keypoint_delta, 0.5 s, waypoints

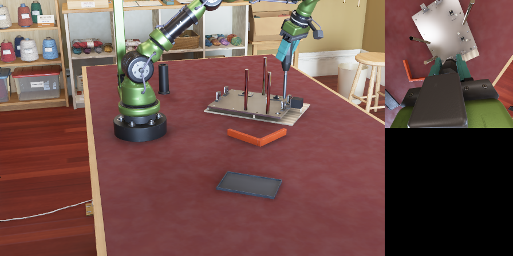R 304 405 1669, -28 92 27, 69 0 73, 37. Camera 617, 0 37 93, 100 1 0

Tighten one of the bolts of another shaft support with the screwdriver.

R500506494510499512488499488
